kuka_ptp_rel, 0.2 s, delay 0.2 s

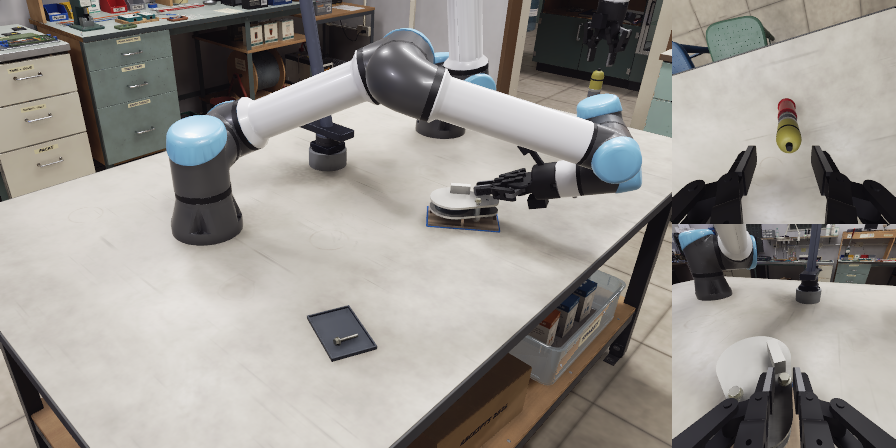R joints 32 65 39 34 77 5, 450 44 71, -90 -30 -33, -31 95 -1, 19. L joints -60 -9 115 107 90 -166, 379 709 229, -1 0 -100, 96 -26 -1, 56. Camera 1019 -997 628, -61 62 -50, 71 70 0

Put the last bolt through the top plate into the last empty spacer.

R: PTP_REL {A1 -1.67, A2 -4.40, A3 6.42, A4 3.94, A5 2.99, A6 -0.95}
